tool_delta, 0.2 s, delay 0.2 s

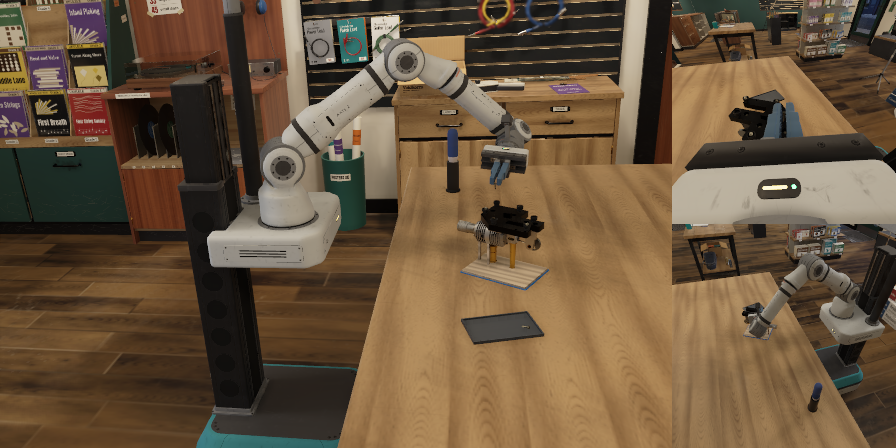R 353 539 1550, -41 24 -88, -91 -7 41, 6. Base. Camera 758, -3 38 93, 100 7 0

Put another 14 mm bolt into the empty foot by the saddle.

R475498488526521494494 B500500500
